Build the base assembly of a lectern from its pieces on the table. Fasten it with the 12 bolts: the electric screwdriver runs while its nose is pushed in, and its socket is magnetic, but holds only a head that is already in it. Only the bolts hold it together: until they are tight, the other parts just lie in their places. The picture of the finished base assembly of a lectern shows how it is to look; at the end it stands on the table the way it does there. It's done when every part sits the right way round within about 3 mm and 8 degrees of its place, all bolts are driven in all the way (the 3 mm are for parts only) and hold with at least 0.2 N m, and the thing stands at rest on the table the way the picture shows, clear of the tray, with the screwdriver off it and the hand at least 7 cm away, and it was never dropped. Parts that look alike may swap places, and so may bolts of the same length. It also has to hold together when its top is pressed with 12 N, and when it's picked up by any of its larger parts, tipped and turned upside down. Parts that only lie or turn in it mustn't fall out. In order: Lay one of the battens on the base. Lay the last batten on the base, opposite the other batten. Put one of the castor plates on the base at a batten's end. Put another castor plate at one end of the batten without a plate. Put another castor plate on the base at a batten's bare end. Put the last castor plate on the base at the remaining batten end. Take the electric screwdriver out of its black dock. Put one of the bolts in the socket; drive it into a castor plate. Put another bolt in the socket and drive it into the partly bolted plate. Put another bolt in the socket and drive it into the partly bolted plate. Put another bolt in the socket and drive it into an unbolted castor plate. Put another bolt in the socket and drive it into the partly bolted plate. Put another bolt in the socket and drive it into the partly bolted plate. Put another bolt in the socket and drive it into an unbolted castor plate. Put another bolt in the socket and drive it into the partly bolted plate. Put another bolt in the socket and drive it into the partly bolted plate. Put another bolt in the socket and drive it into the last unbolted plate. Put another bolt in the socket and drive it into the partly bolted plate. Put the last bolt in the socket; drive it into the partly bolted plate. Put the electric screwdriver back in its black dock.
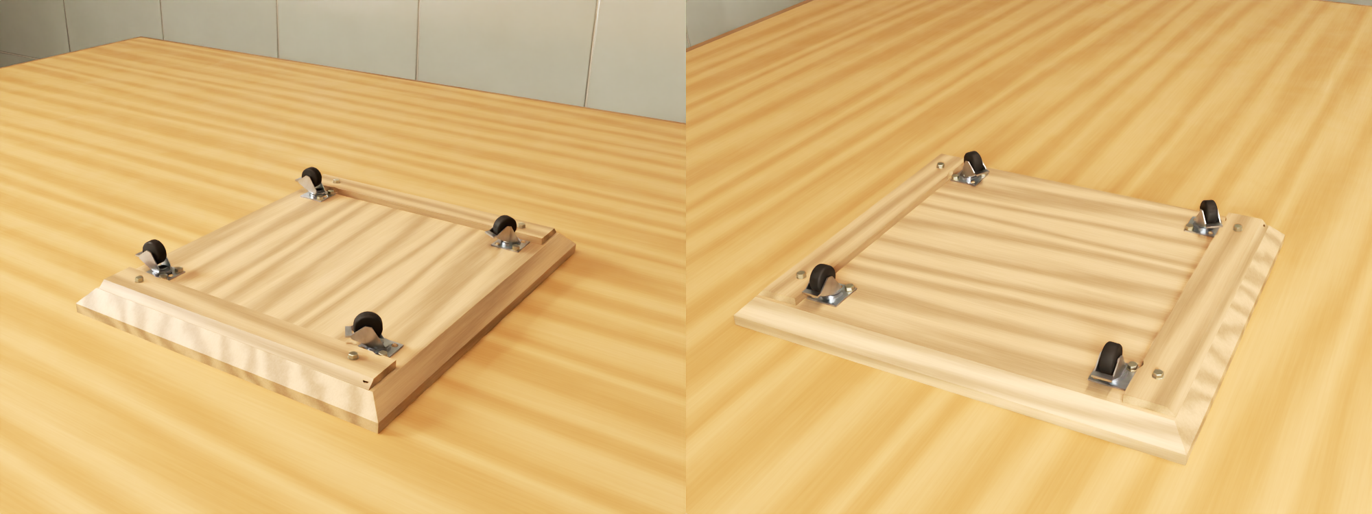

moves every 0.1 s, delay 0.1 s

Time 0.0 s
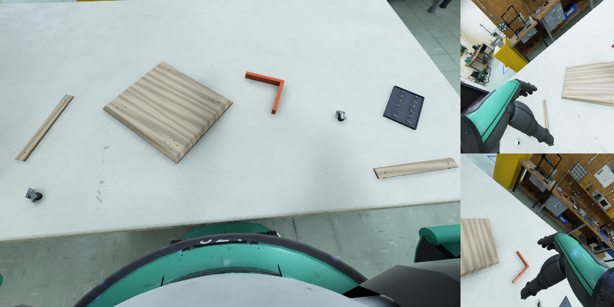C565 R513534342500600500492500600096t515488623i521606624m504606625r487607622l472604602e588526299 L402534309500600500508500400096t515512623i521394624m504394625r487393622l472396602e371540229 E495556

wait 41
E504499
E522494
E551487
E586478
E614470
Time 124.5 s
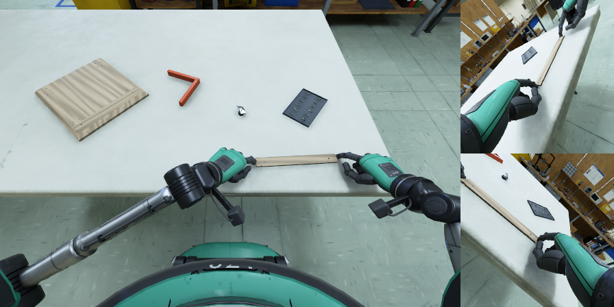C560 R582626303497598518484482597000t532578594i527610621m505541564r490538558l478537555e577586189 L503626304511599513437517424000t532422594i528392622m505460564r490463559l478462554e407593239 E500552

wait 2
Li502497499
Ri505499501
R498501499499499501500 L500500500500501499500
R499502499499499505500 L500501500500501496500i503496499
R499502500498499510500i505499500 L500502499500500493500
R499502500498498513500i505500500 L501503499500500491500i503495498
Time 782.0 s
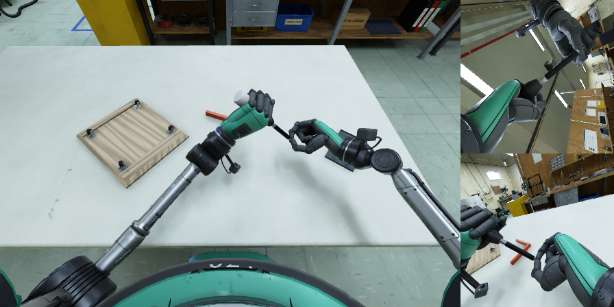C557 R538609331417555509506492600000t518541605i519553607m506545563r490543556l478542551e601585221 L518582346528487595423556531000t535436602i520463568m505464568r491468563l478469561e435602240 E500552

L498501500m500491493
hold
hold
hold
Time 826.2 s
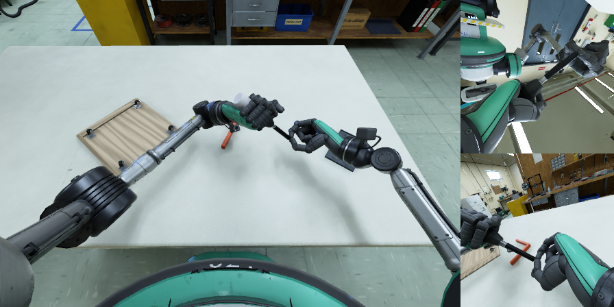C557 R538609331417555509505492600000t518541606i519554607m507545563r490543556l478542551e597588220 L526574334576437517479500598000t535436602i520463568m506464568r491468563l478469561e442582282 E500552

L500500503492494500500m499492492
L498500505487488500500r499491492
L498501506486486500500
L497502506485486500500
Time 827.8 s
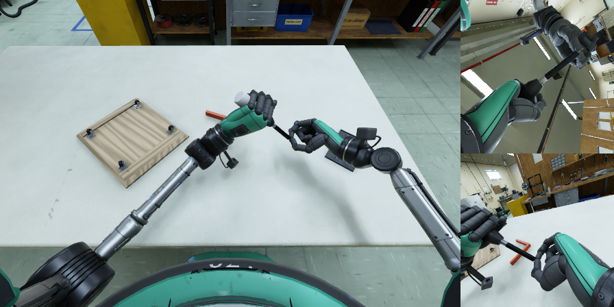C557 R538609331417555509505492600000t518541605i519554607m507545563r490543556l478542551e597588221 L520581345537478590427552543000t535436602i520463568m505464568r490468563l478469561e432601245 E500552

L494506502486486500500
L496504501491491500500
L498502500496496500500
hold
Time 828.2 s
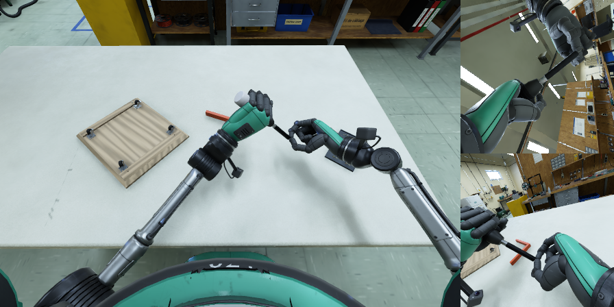C557 R538609331417555509505492600000t518541606i519554608m507545563r490543556l478542551e597588221 L517583346524492597422558524000t535436602i520462568m505464568r491468563l478469561e436603239 E500552

hold
Lm501492492
hold
Rt502504497i501496498 Lr500491492
Ri500497498 Lm500492492
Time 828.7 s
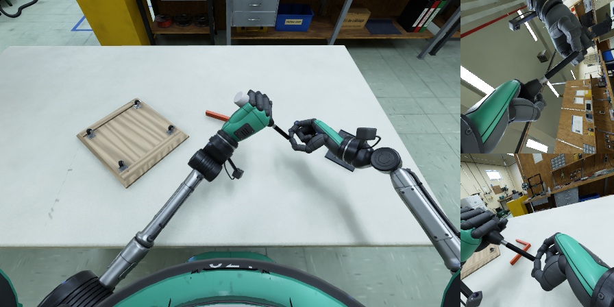C557 R538609331417555509505492600000t518541606i519554608m507545563r490543556l478542551e597588221 L517583346523493597422558523000t535436602i520462568m506464568r491468563l478469561e436603238 E500552

Rt502503498
Rt501503498i500498499m500500501r500500501l501499501
Rm500500502r500500502
Rt501502499l501499502 Lr499491492
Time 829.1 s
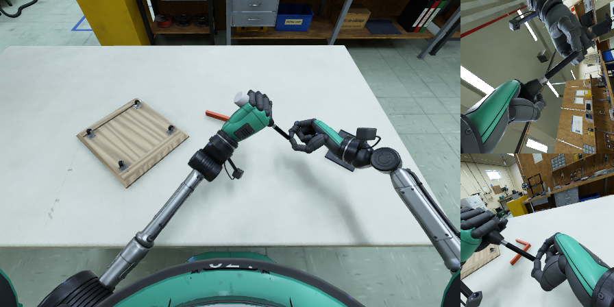C557 R538609331417555509505492600000t518541605i519554607m507545564r490543557l478541552e597588221 L517583346523493597422558523000t535436602i520462568m506464568r491468563l478469561e436603238 E500552

Ri500499499m500499502r500499502 Lm499492492
Rm499499502
Rr500499501l500500501
Rm500500502r500500501 L500499499
Rl500500501 L499498499r498491492
L498497499m500491493
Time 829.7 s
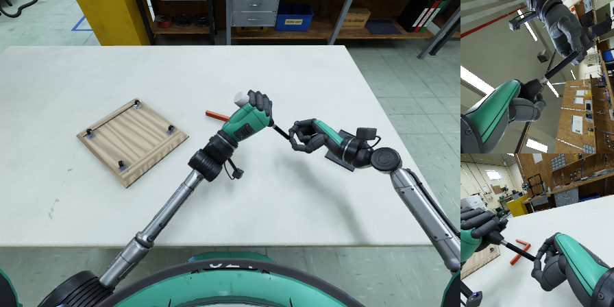C557 R538609331417555509505492600000t518541606i519554607m506544567r490542559l478541554e597588221 L517583346523493597422558523000t535436602i520462568m505464568r491468563l478469561e436603238 E500552

L497496500
Rr500500501 L496495500501501500500
L497493499505505500500
L499491499508508500500i500491489
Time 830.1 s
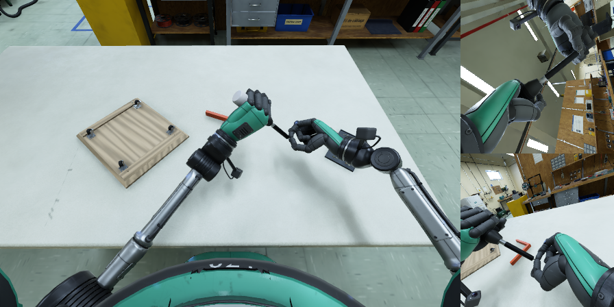C557 R538609331417555509505492600000t519541606i519554607m507544567r490542560l478541554e597588221 L516582346524491597422558525000t535436602i520462568m505464568r490468563l478469561e433602239 E500552

L499490499509510501500
L499490499508509501500
Rt499500500l500499501 L499494500505506500500
Lr499491491
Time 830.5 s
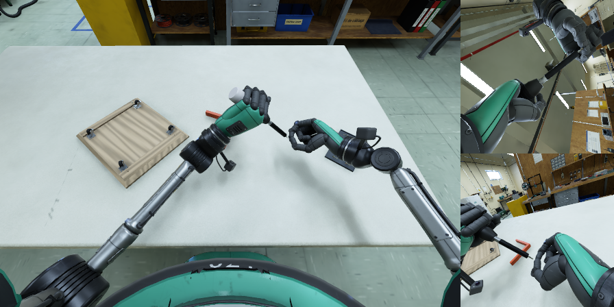C557 R538609331417555509505492600000t519542605i519554607m507544567r490542560l478541554e597588221 L516578345536479591426553541000t535436602i520462568m505464568r490468563l478469561e428600246 E500552

L500500499498499501500
Ri500499500
L500500499499499500500m500492492
Lr500491492
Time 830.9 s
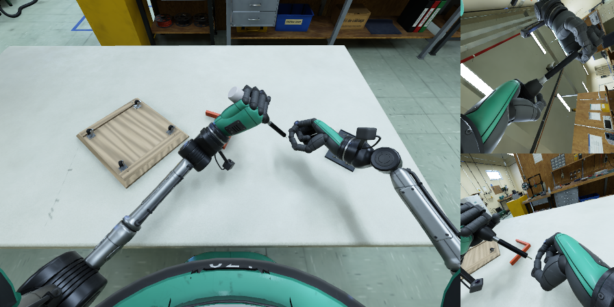C557 R538609331417555509505492600000t518541605i519553607m507544567r490542561l478540555e597588221 L516578345536479591426553541000t535436602i520462568m505464568r491468563l478469561e428601245 E500552

hold
Li501491489
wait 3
Lr499490493
hold
hold
L500499500r498491492
hold
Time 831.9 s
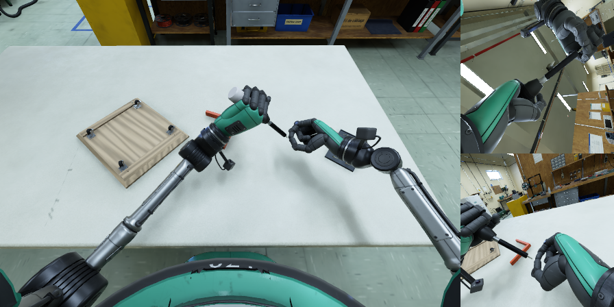C557 R538609331417555509505492600000t518541605i519553607m507544567r490542561l478540555e597588221 L516578345535479591426553541000t535436602i520462568m506464568r490468563l478469561e428601245 E500552

hold
hold
hold
hold
hold
Lr499491492
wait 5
Lm499491493
hold
hold
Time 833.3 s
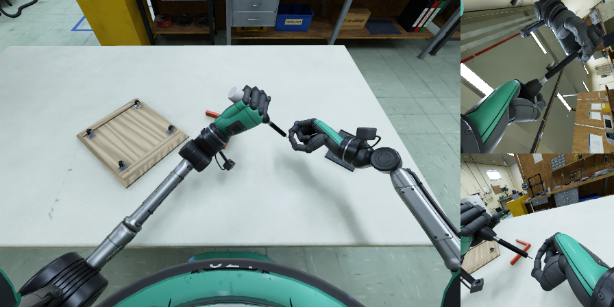C557 R538609331417555509505492600000t518541605i519553607m507544567r490542561l478540555e597588221 L516578345535479591426553541000t535436602i520462568m505464568r491468563l478469561e428601245 E500552

hold
Lr500491492
hold
Li501492489
Lm500492492
L499498500
R501501500 L497496500
R503502500 L494493500
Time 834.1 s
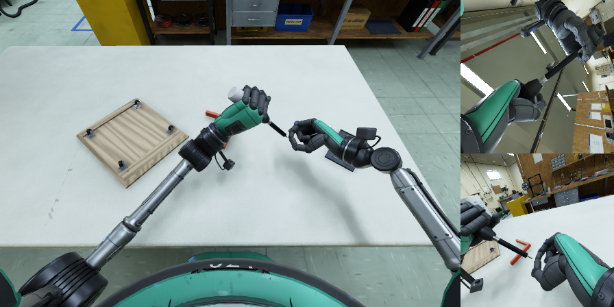C557 R538610331417555509505492600000t518541605i519553607m507544567r490542561l478540555e597588221 L515577345535479591426553541000t535436602i520462568m505464568r491468563l478469561e428600245 E500552

R503502500 L492491500r499491491
R506504499499501499500 L486491502500500502500
R512507500498503496500 L476493505500500505500
R517508501497505492500m500500501 L466498510500500510500
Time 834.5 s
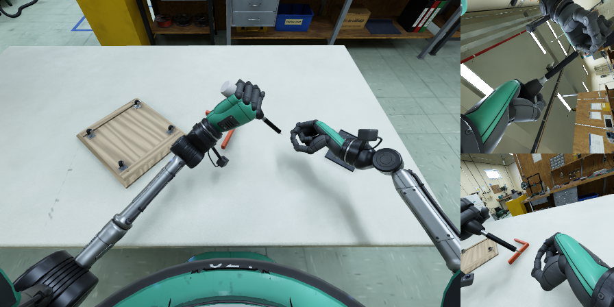C557 R541612331419557510507493600000t518541605i519553607m507544567r490542561l478540555e598587220 L509574346536480591424550541000t535436602i520462568m505464568r491468563l478469561e421598246 E500552

R520508502496507489500t500499500i500501500m500500502r500500502l501500502 L458505516500500514500r498491492
R521508502496509488500t500496501i500503501m500498504l501499503 L455509519500500516500
R522508502495509488500t500496501i500504501m500498504 L456509519500500516500
R522508502495509487500t499495501i499504500m500499503r499500502l500500502 L456508518500500516500m500491493r499490494
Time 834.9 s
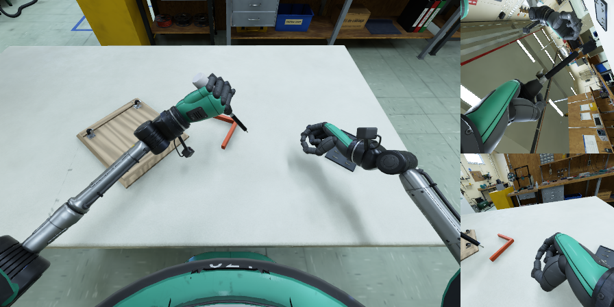C557 R551616332431571514518498598000t518539606i519556608m507542571r490542562l479539558e601585219 L491577354540488591415532542000t535436602i520462568m505464568r491468562l478469561e402588252 E500552

R523509502495509487500m499501503l500500502 L455509519500500517500
R522509502495509488500t500497500r500500502 L455510519500500517500
R522509503495509488500i500501500 L455510519500500517500
R521508503495509487500i500501500m500501501r500499501 L456510518500500517500
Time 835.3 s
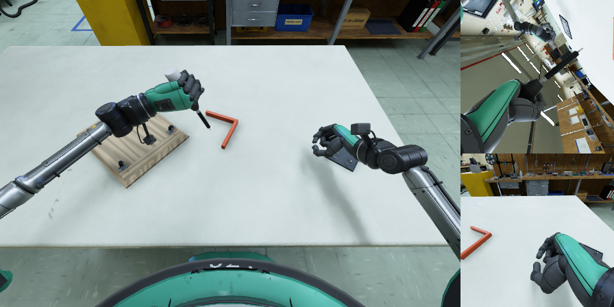C557 R562620334447583517531500595001t517535606i518559608m506543574r490542565l479539559e599586219 L471582362542497591410509542000t535436602i520462568m505464568r491468562l478469561e390574256 E500552

R521508503495509487500r500499501 L456509518500500517500
R520508504495509487500 L459510517500501515500
R520509503495508488500 L466513514500500513500m500492492
R521509503495508488500 L476516510499500509500r498490494
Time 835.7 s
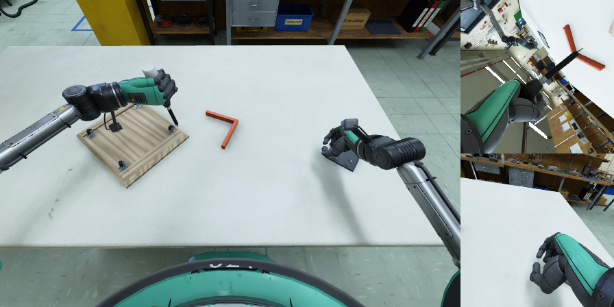C557 R572624335466593516544500590002t518534606i518560608m506544574r490541566l479539560e598588222 L454588369542505591410488542000t535436602i520462568m505464568r491468562l478469561e385566259 E500552

R521510503495509487500 L489517505499500505500
R521510503495509487500 L498515501
R522510504495509487500 L501513499r499490495
R522510504495509488500 L500509499
